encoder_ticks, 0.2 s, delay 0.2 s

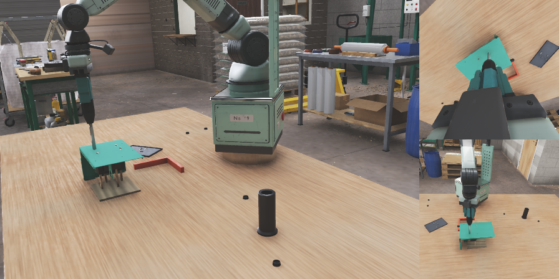R joints -40 40 7 81 -5 61 23, 402 357 283, -1 -2 -100, 42 -91 1, 34. Camera -294 1335 479, 30 -91 -29, -95 -30 -5
1598,2503,2128,2964,1987,2740,2307,34

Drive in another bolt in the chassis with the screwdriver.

1598,2504,2128,2969,1987,2732,2307,0
